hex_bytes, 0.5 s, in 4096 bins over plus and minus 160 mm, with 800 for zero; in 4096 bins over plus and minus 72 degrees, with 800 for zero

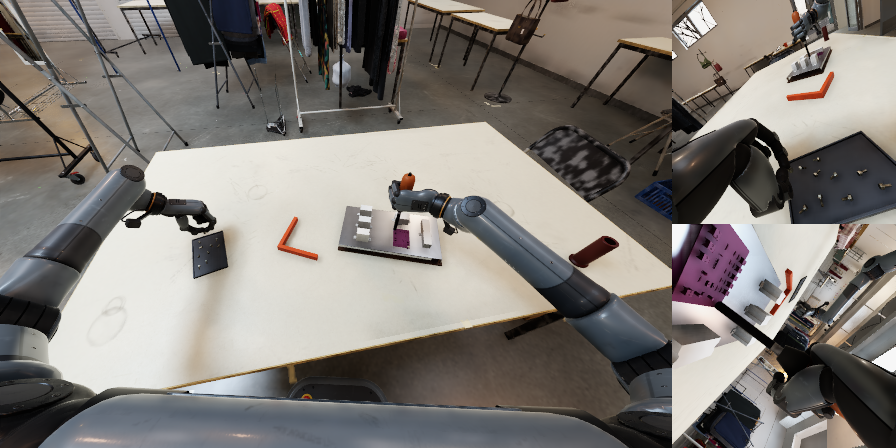R 174 439 510, -22 11 97, -97 7 -23, 0, tips 38 57 106, 24 36 71, 6 36 70, -12 32 65. L -411 562 438, 16 98 -10, -84 8 -54, 0, tips 17 -39 107, 24 -51 109, 6 -44 66, -13 -42 58. Base. Camera 601, 0 77 64, 100 0 0

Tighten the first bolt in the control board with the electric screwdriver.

8067F9803800800800FFF800800800800800800800800800800800800800800800800800800FFF800800800800800800800800800800800800800800800
